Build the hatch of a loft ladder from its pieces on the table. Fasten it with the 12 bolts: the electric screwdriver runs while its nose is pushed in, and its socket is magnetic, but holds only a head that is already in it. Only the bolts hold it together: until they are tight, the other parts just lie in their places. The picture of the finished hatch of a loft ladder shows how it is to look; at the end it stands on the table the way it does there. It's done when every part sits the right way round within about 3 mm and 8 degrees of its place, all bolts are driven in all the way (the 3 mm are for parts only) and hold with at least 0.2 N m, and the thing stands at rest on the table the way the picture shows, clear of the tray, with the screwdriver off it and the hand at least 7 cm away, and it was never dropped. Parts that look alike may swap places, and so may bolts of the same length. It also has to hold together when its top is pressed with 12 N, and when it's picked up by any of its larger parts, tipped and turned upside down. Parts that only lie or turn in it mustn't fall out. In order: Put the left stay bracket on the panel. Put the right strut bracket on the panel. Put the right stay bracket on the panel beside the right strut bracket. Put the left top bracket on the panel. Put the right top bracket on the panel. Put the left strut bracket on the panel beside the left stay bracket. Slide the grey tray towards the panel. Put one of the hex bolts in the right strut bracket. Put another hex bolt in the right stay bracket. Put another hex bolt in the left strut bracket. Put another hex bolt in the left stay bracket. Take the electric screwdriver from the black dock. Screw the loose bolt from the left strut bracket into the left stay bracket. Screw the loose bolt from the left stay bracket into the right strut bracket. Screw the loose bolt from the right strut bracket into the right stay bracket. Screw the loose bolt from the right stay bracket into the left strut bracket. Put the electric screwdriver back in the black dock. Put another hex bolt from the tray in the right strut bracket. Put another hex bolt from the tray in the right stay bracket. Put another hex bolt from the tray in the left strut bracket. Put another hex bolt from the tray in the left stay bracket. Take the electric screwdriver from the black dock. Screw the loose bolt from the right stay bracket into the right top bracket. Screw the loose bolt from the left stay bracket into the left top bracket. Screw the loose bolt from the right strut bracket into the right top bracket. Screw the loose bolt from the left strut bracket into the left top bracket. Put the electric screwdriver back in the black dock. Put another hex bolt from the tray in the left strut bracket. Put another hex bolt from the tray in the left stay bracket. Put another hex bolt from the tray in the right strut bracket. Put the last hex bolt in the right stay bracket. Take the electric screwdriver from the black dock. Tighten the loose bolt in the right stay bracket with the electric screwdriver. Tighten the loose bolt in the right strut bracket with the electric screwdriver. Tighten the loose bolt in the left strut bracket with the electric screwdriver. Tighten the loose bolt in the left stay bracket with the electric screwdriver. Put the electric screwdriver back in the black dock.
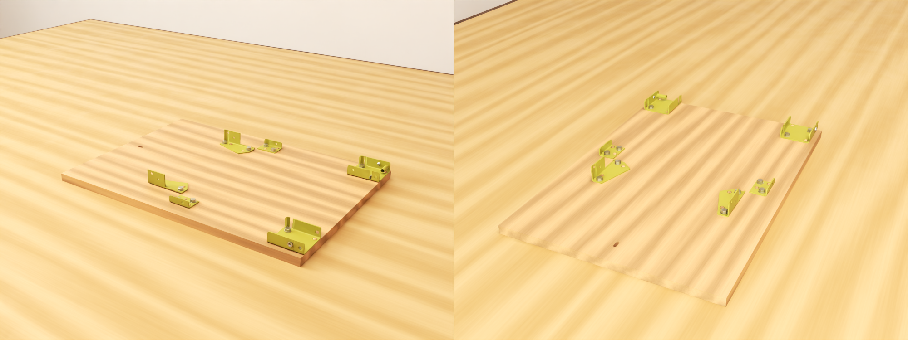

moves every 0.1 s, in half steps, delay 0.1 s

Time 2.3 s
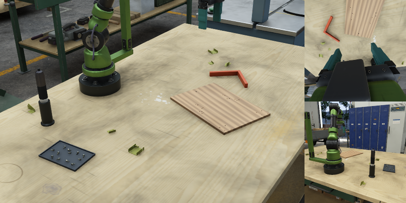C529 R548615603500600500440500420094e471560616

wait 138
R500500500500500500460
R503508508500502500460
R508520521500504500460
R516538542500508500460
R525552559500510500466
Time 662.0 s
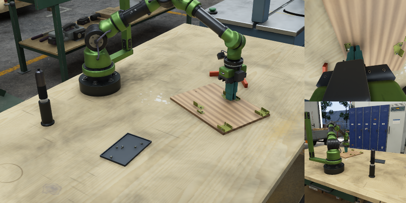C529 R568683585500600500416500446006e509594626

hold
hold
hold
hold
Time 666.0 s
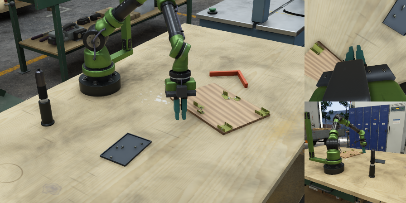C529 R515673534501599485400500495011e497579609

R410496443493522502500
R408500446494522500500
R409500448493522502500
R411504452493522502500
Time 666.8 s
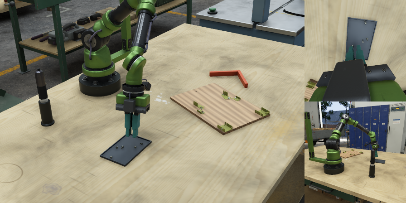C529 R476675512493597477404499528011e492580592

R474512490499506501500
R490504496
R499500499
hold
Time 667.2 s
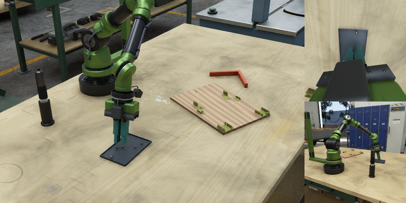C529 R469678509491597476406500534011e490582587

hold
R500500500
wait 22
R500500500497500500500
R500500500492500503500
R500502500485500505500
R501506499475500509500
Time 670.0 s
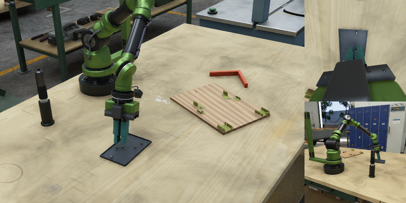C529 R469678509490596473406500534011e491582589

R501508499464500512500
R501508501459500514500
R500508503459500514500
R501508501462500514500
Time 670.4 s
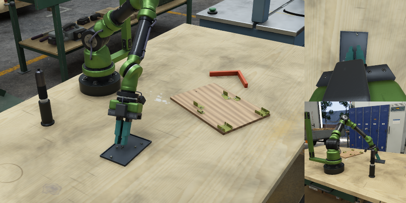C529 R469680509483586451406500534011e495582596

R501506501469500512500
R500508500482500508500
R500508500490500505500e485494483
R501508501e488494486
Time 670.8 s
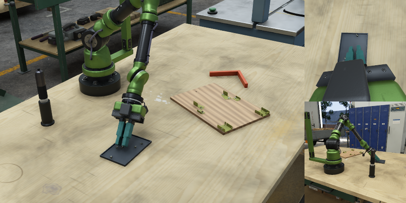C529 R469681509476571434406500534011e494581596

R500506500e494498492
Re498500496
Re500500497
Re501502499
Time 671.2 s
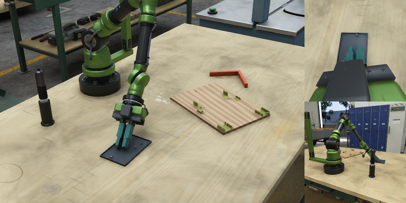C529 R470682509475569432406499534011e492580594

Re501502499
Re501502499
Re501502499
Re501502499
Re501500499
Re501500499
R499504501e501500499
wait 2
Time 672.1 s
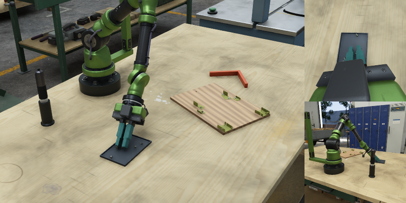C529 R469682509475569432406500534011e492580594

hold
hold
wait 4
R500504500501498499489
hold
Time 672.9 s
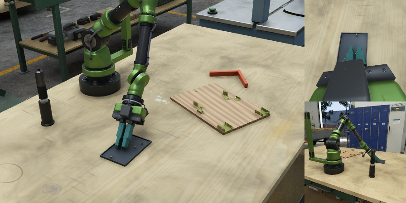C529 R469682509475569432406500534011e492580594

hold
hold
hold
hold
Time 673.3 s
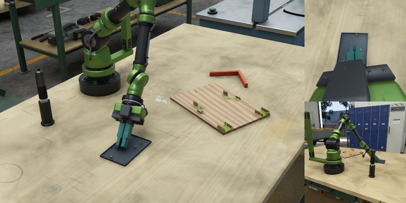C529 R469682509476569432406500533006e491579593

hold
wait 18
R501502501
hold
R500498500
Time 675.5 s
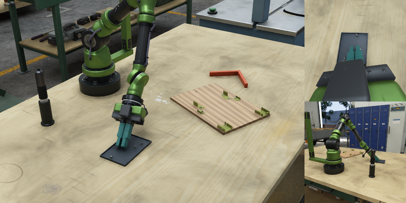C529 R470682509476569432406500533006e491579593

R500492500
R499486499504502498500
R499484499515502495500
R500482497528500491500e546530535
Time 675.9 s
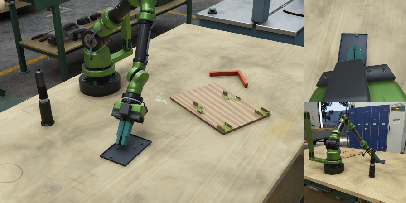C529 R469681509476572435406500534006e492579595

R504482496541498486500
R500484497549500483500e496510472
R497488497556500481500
R500490500557500480500
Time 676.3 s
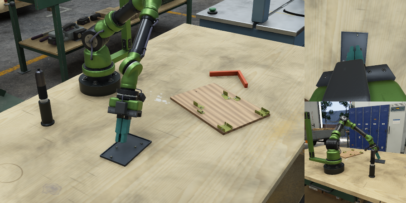C529 R469677508486591461406500533006e497584596

R509490505553502481500
R520490511545502484500
R547496520529502489500
R570500527515504492500
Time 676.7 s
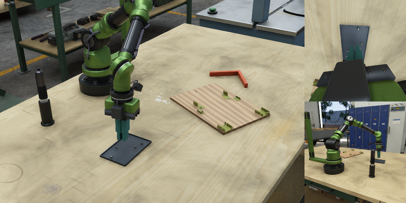C529 R472674510497600496406499534006e489584582

R585502535507504496500
R588502541e535506541
R591502544501504499500
R592502545
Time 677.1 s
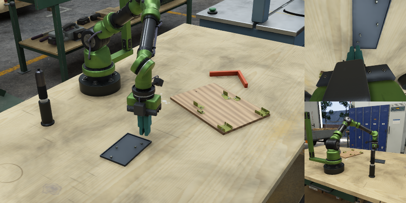C529 R491675518500600501407500536006e494586587

R589500545500504500500
R586498548
R586500548501502499500
R585502550501504499500
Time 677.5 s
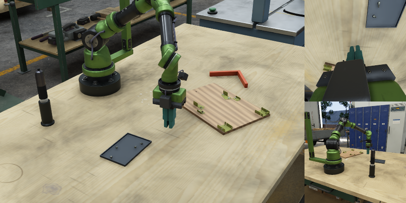C529 R510675528500600501408500538006e500587598

R582502553501504499500e524516542
R582500553501504499500
R580500555
R580498558501502499500
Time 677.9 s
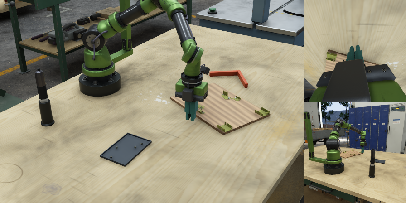C529 R529675539501600502409500541006e505590607

R577500561501504499500
R576500563
R576500565500502500500e517522540
R576502568500502500500
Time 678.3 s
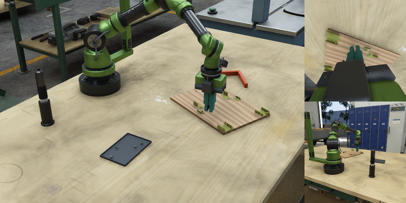C529 R546675553501600502410500543006e508592615

R573502571501504499500
R569502573501504499500
R566508573501504499500
R562516569
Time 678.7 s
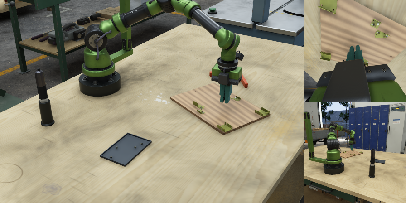C529 R562675569501600503411500546006e511597623

R553520558501502499500
R542520545e512532517
R525514526
R510506512
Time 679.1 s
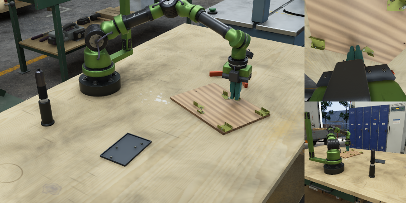C529 R572679580501600503412500547006e513603627

hold
R501500501500500500500
hold
hold
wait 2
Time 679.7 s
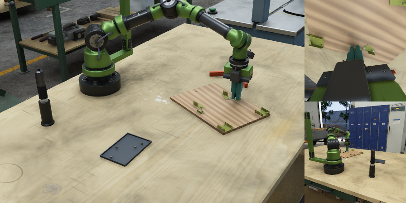C529 R573680581502600503412500547006e514605628

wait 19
R500504500
R500510500
R501512501
R501510501
hold
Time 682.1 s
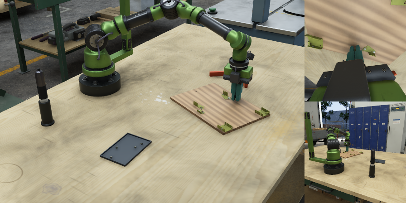C529 R573681581502600503412500547006e514605628

R500504500
hold
R500504500
R500504500
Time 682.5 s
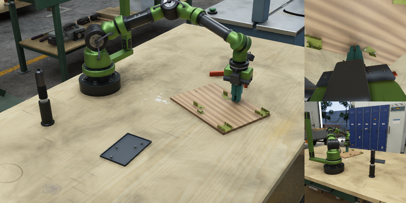C529 R573682581502600503412500547006e514606628

R500504500
R499502501
R499502501
hold
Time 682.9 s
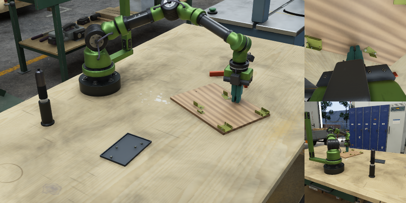C529 R573683581502600503412500547006e514606628

hold
hold
hold
hold
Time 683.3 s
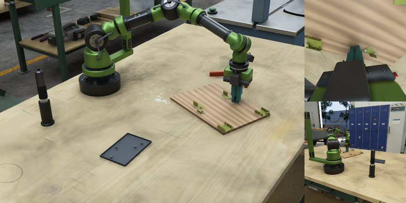C529 R573683581502600503412500547006e514606628

hold
hold
hold
hold
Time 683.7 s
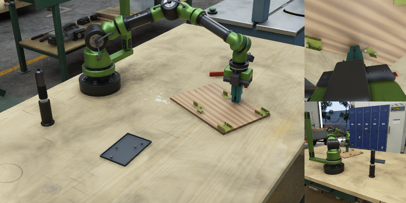C529 R573683581502600503412500547006e514606628

hold
hold
hold
hold
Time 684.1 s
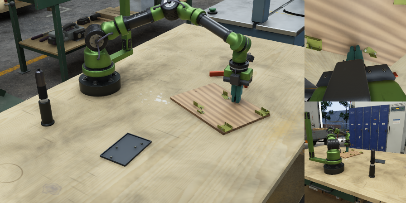C529 R573683581502600503412500547006e514606628

hold
hold
hold
hold
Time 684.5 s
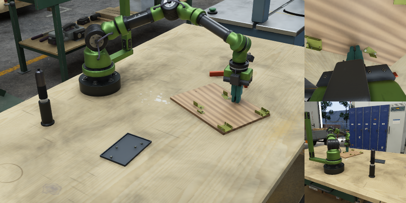C529 R573683581502600503412500547006e514606628

hold
hold
hold
hold
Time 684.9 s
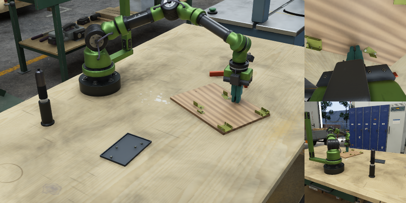C529 R573683581502600503412500547006e514606628

hold
hold
hold
hold
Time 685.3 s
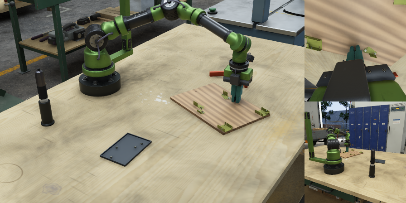C529 R573683581502600503412500547006e514606628

hold
hold
hold
hold
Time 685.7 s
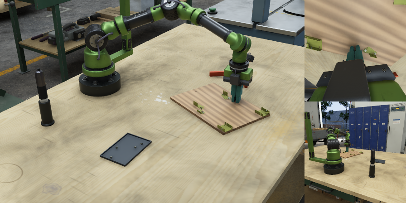C529 R573683581502600503412500547006e514606628

hold
hold
hold
hold
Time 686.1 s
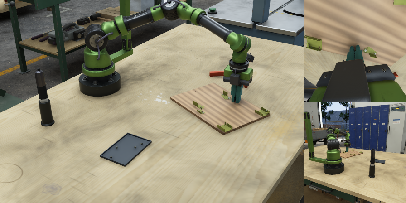C529 R573683581502600503412500547006e514606628

hold
hold
hold
hold
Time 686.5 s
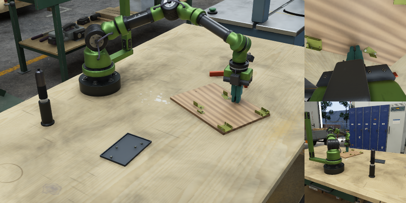C529 R573683581502600503412500547006e514606628

hold
hold
hold
hold
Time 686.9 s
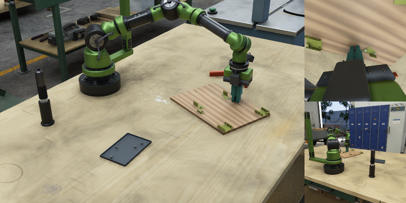C529 R573683581502600503412500547006e514606628

hold
hold
hold
hold
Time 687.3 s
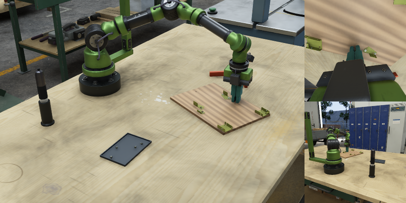C529 R573683581502600503412500547006e514606628

hold
hold
hold
hold
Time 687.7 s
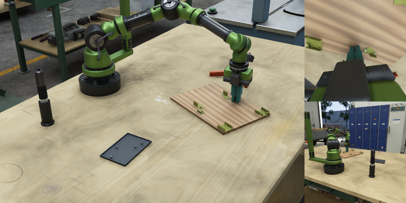C529 R573683581502600503412500547006e514606628

hold
hold
hold
hold
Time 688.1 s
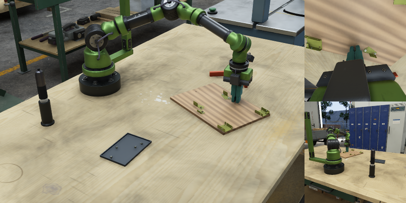C529 R573683581502600503412500547006e514606628

hold
hold
hold
hold
